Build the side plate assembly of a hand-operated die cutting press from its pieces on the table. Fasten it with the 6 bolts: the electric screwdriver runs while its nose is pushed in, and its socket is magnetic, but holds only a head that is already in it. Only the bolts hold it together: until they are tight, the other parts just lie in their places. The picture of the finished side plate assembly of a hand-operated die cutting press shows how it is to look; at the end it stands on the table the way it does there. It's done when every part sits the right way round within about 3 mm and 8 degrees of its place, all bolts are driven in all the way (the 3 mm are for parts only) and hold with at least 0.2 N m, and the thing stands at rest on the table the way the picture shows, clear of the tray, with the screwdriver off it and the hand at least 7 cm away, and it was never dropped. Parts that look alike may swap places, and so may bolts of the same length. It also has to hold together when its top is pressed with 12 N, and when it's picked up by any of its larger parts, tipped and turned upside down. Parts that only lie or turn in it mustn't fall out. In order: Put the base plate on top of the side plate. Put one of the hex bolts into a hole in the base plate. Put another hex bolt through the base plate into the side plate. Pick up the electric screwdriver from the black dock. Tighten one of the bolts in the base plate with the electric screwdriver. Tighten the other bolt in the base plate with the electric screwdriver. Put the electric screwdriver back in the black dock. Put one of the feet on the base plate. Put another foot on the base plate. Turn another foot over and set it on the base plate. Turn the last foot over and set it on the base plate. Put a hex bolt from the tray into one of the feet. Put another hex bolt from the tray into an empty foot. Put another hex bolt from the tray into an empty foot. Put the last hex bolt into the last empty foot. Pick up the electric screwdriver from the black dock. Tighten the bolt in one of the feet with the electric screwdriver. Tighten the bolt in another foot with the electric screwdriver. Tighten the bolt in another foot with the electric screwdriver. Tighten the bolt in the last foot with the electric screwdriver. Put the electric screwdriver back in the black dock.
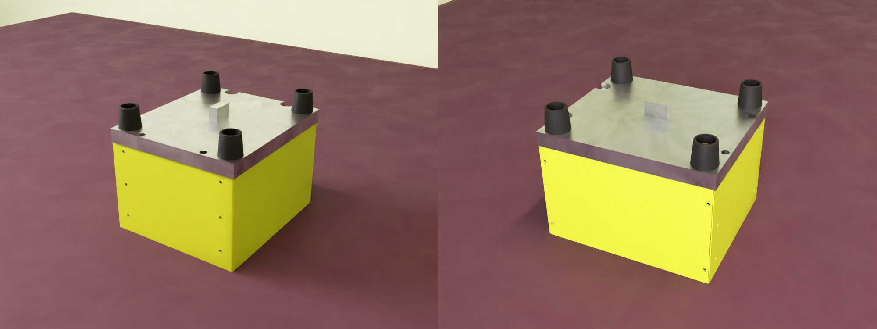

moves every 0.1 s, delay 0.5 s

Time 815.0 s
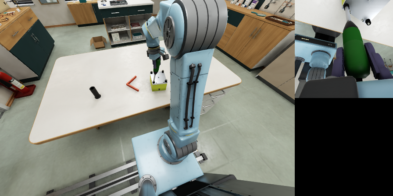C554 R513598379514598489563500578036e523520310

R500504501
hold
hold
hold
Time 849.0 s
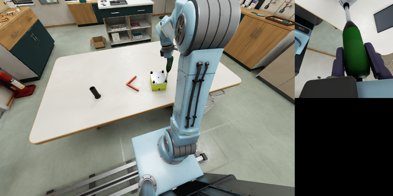C554 R535597384525596491534500594036e529521312

hold
hold
hold
hold
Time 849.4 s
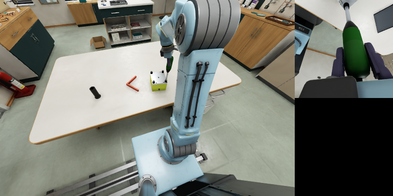C554 R535597384525596491534500594036e529521312

hold
hold
hold
R500505501
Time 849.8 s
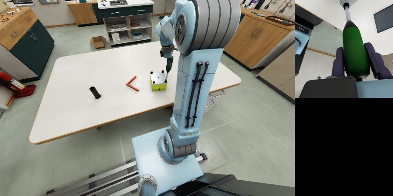C554 R535597384525596491534500594036e529521312

hold
hold
R500504500
hold
